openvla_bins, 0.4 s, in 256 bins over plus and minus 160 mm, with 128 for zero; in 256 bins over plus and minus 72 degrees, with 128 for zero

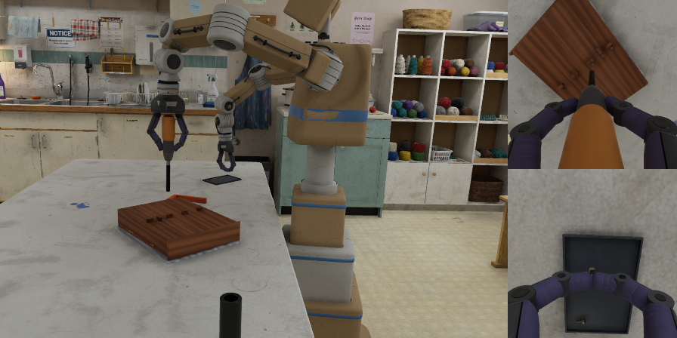R -123 13 2025, 2 96 27, 69 18 -70, 0, tips 0 -7 130, 0 6 130. L -243 -65 1271, -5 96 26, -100 -4 -6, 23, tips 0 19 145, 0 -21 145. Base. Camera 506, 3 -97 -23

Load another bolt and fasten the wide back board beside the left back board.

128 125 126 128 129 128 0 128 127 128 128 128 128 129 123 128 128 128 128 16 128 128 128 128 128 128 128 128 128
